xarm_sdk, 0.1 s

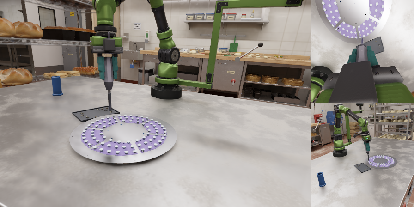R 425 -64 156, 6 8 -100, 77 -63 -1, 30. Camera 933 319 263, -88 -36 -30, -39 92 5
arm.set_servo_cartesian([424.9, -64.5, 156.5, -179.6, -5.6, 50.7])
arm.set_gripper_position(274)

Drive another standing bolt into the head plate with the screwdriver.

arm.set_servo_cartesian([421.1, -28.0, 158.5, -179.7, -0.6, 38.7])
arm.set_gripper_position(1)
